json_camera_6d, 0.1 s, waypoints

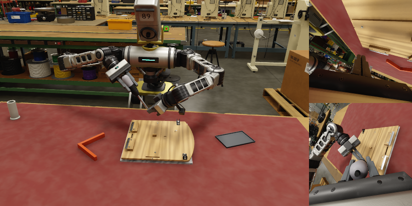R -102 -73 1133, 66 74 -16, -75 62 -24, 33. L -19 34 1172, -60 34 72, -47 58 -67, 2. Base. Camera 628, 0 -91 -42
{"right": {"position": [-0.102, -0.073, 1.133], "rotation": [0.080, -0.274, -0.958, -0.750, 0.617, -0.239], "gripper": 0.033}, "left": {"position": [-0.019, 0.034, 1.172], "rotation": [0.644, 0.742, 0.187, -0.471, 0.577, -0.667], "gripper": 0.002}, "base": [0.000, 0.000, 0.000]}

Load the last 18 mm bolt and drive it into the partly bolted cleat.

{"right": {"position": [-0.101, -0.075, 1.133], "rotation": [0.105, -0.287, -0.952, -0.732, 0.626, -0.269], "gripper": 0.023}, "left": {"position": [-0.020, 0.033, 1.172], "rotation": [0.643, 0.743, 0.186, -0.480, 0.581, -0.658], "gripper": 0.000}, "base": [0.000, 0.000, 0.000]}
